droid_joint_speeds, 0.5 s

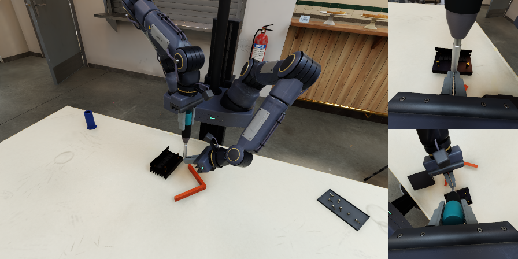R joints -14 45 30 87 -39 71 -10, 455 19 1012, 0 0 -100, 92 -39 0, 33. L joints 14 61 9 93 37 50 42, 457 32 847, -16 -84 -52, -98 19 0, 3. Torso joints 542. Base. Camera 1037 223 1420, -78 -24 -57, -33 94 6

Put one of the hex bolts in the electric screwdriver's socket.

[0.00, 0.00, 0.00, 0.00, 0.00, 0.00, 0.00, 0.79, 0.00, 0.00, 0.00, 0.00, 0.00, 0.00, 0.00, 0.87, 0.000, 0.000, 0.000, 0.000]
